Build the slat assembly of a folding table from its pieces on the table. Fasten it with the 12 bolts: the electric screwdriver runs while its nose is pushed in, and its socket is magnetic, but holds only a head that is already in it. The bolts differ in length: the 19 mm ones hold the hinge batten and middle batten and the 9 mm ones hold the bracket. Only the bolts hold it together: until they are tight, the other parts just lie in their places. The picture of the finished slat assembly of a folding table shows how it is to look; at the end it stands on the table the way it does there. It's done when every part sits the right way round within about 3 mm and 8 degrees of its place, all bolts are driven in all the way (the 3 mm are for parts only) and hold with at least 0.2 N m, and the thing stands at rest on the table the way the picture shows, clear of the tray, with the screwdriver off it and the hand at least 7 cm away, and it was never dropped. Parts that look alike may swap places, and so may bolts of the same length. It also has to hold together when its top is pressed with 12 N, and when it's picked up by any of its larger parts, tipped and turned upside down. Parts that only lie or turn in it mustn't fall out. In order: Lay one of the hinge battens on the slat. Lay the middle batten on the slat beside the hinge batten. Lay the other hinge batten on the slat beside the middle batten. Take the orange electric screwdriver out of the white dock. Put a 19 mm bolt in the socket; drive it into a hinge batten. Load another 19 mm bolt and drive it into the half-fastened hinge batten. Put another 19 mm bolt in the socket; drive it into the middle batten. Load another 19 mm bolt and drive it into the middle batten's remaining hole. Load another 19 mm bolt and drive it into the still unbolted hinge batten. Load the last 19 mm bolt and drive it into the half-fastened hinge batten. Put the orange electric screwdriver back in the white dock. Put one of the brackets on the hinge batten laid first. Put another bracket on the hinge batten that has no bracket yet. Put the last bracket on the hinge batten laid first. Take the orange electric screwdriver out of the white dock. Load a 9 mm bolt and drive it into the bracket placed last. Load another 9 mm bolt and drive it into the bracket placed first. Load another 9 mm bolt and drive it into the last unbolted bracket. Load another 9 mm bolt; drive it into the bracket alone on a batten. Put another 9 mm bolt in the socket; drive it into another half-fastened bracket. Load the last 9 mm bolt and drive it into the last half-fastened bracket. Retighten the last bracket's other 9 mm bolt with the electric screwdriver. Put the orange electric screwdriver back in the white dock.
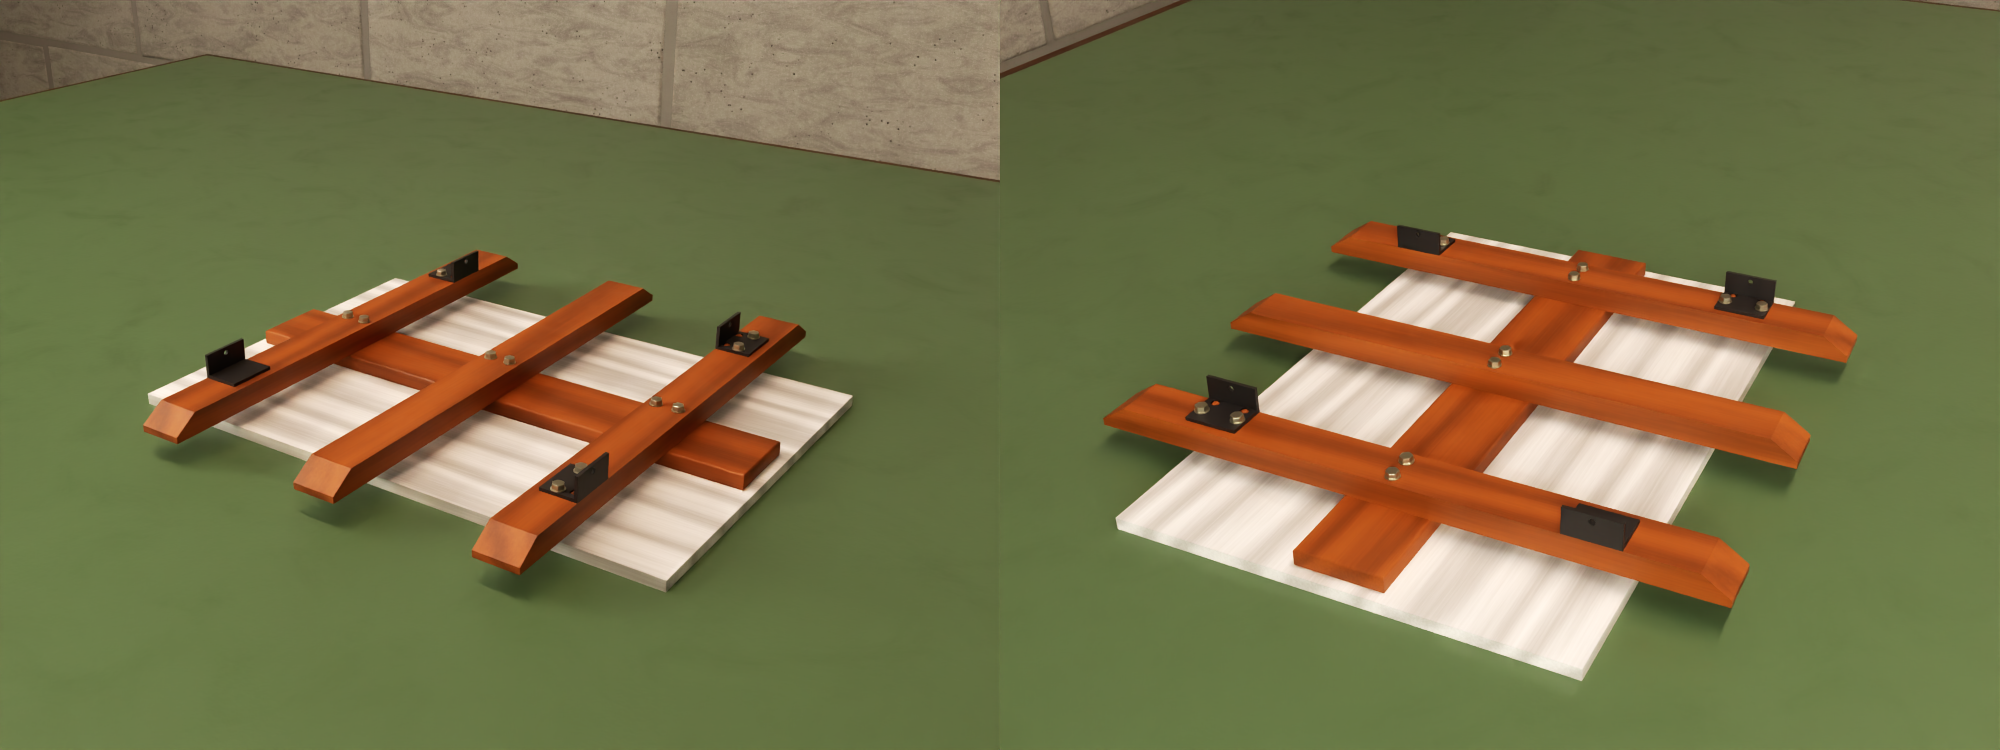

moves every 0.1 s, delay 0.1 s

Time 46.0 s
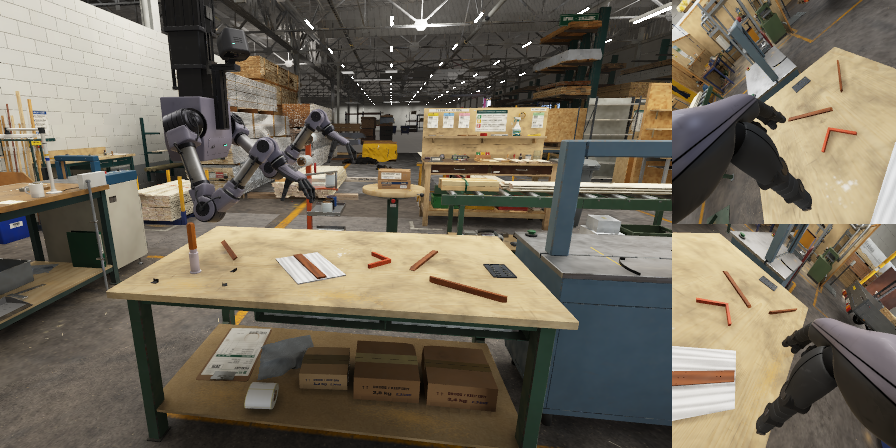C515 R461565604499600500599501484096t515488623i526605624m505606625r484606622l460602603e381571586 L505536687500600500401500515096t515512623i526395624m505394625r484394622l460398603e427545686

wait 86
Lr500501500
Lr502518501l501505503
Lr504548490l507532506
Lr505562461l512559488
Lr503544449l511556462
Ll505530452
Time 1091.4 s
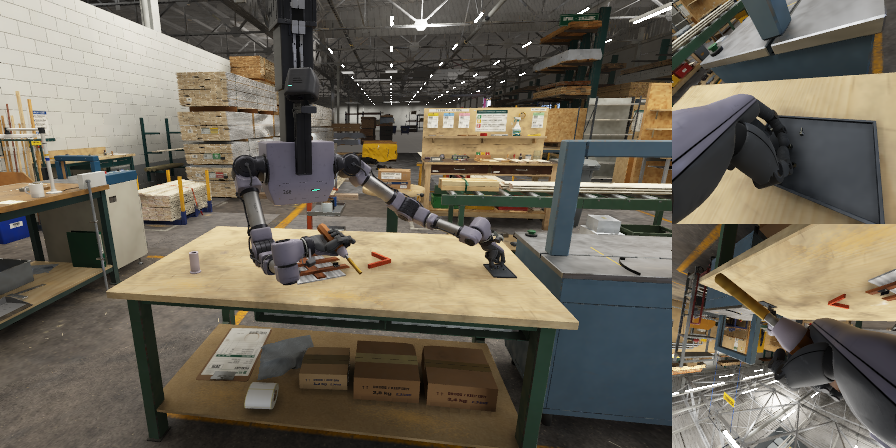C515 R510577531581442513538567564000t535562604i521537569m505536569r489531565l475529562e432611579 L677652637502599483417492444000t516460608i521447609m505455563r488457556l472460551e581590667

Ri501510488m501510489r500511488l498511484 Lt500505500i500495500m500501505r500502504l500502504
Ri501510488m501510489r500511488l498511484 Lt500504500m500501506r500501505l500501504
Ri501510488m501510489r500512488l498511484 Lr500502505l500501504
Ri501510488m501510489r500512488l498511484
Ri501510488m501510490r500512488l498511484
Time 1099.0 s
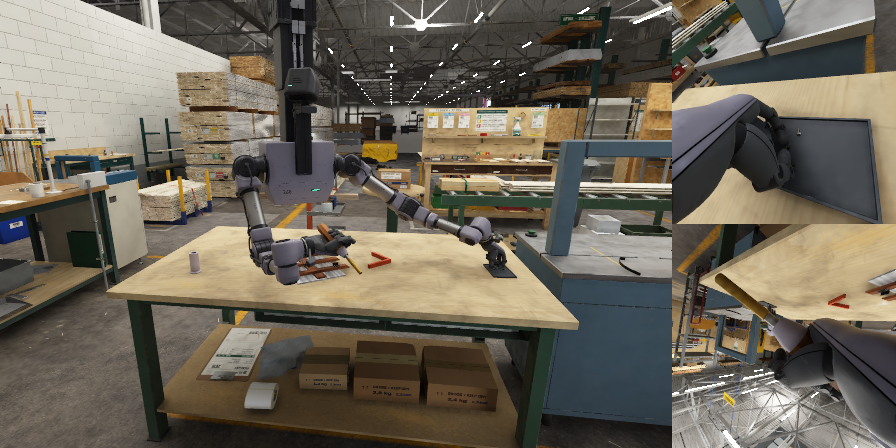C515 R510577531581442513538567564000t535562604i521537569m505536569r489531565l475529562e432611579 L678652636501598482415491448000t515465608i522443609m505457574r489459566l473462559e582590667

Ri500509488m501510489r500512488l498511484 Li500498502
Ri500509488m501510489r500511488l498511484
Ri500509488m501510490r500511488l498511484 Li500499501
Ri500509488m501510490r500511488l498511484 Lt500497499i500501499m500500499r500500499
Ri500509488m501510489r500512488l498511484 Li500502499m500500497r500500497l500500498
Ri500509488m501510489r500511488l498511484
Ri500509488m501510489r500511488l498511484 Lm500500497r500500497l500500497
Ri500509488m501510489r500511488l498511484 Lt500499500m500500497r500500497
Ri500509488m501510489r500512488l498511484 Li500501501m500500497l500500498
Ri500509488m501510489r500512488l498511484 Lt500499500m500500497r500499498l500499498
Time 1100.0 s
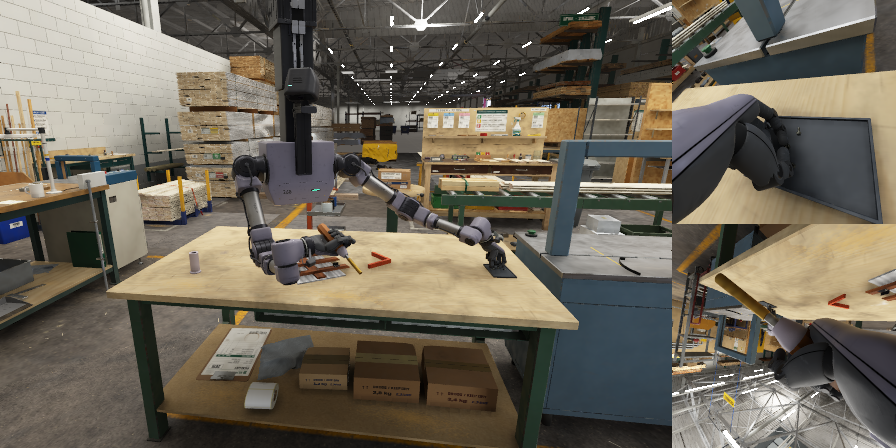C515 R510577531581442513538567564000t535562604i521537569m505536569r489531565l475529562e432611579 L678652636501598482415491448000t515462607i522445608m505456569r489459561l473462556e582590667

Ri500509487m501510490r500511488l498511484 Li500501500
Ri500509487m501510490r500511488l498511484 Lt500498500i500501500r500499499
Ri500509488m501510489r500511488l498511484 Li500501500l500499499
Ri500509488m501510489r500512488l498511484
Ri500509488m501510489r500512488l498511484 Li500501500
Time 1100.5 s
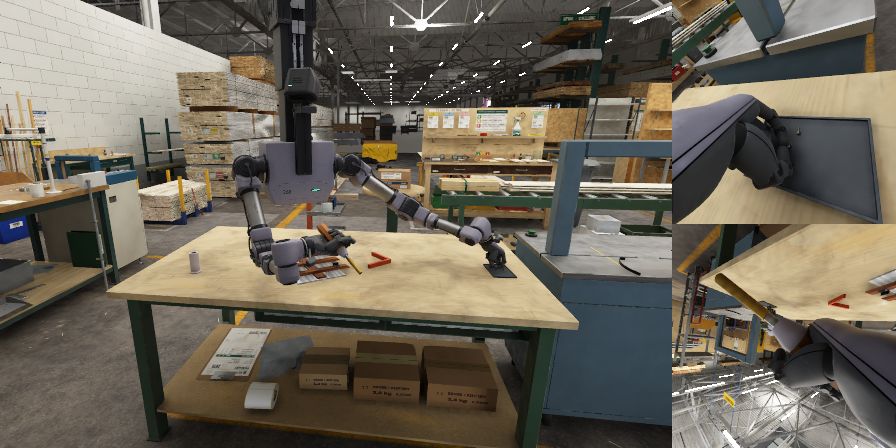C515 R510577531581442513538567564000t535562604i521537569m505536569r489531564l475529562e432611579 L678652636501598482415491448000t516460607i521447608m505456567r488458559l473461554e582590667

Ri500509488m501510490r500512488l498511484 Lt500499499
Ri500509488m501510490r500512488l498511484
Ri500509488m501510490r500512488l498511484 Li500501500
Ri500509488m501510489r500511488l498511484
Ri500509488m501510489r500511488l498511484 Lt501499500m500499499
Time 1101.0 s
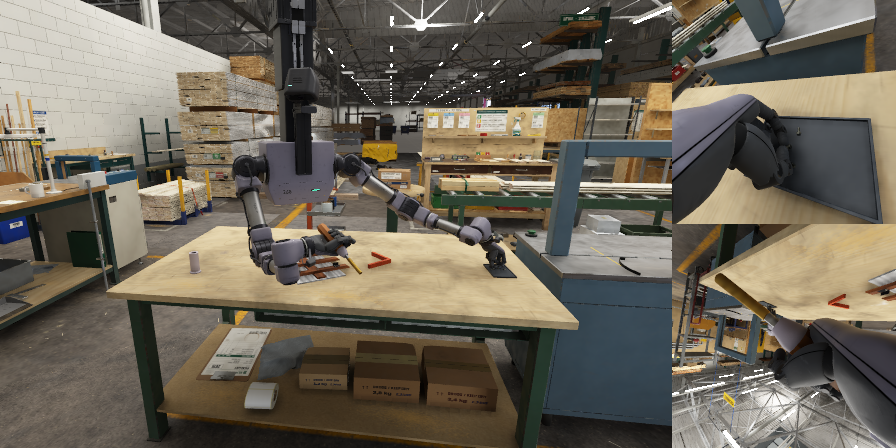C515 R510577531581442513538567564000t535562604i521537569m505536569r489531565l475529562e432611579 L678652636501598482415491448000t515460607i521447608m505456567r488458559l472461553e582590667

Ri500509488m501510489r500512488l498511484
Ri500509488m501510490r500512488l498511484 Li500501500
Ri500509488m501510490r500512488l498511484 Lt501495498i500504498
Ri500509488m501510490r500511488l498511484 Lt501492496i500507496m500500499r500500499l500500499
Ri500509488m501510489r500511488l498511484 Lm500500498r500499498
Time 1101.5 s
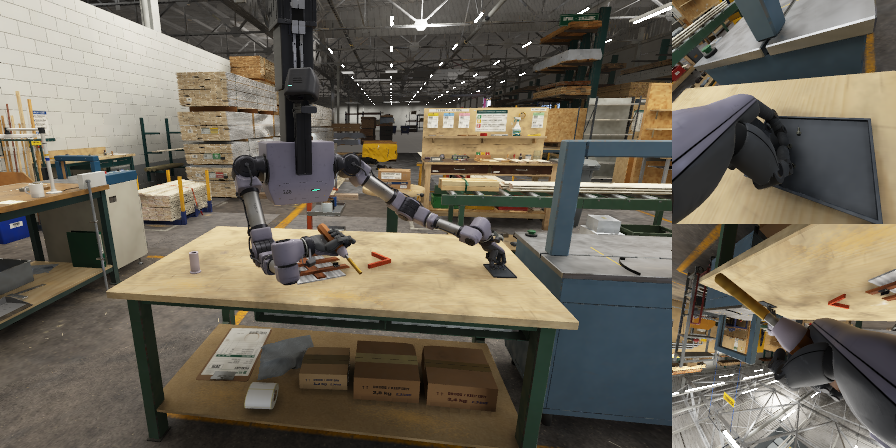C515 R510577531581442513538567564000t535562604i521537569m505536569r489531565l475529562e432611579 L678652636501598482415491448000t516460607i521447608m505455566r488458559l472461553e582590667

Ri500509488m501510489r500512488l498511484 Lt501492496i499508496r500499497l500499498
Ri500509488m501510489r500512488l498511484 Lm500500498
Ri500509488m501510489r500512488l498511484
Ri500509488m501510490r500511488l498511484
Ri500509488m501510490r500511488l498511484
Ri500509488m501510490r500512488l498511484 L499499499
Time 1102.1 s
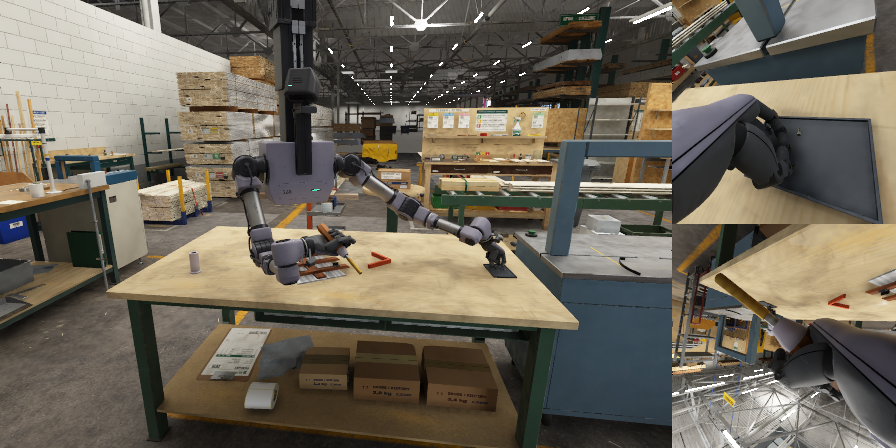C515 R510577531581442513538567564000t535562604i521537569m505535569r489531565l475529562e432611579 L678652636501598482415491448000t515460607i521447608m505455563r488457556l472460551e582590667

Ri500509488m501510489r500512488l498511484 L499496499
Ri500509488m501510489r500512488l498511484 L500492499
Ri500509488m501510489r500511488l498511484 L501488500
Ri500509488m501510489r500511488l498511484 L501491500
Ri500509488m501510490r500512488l498511484 L500496500
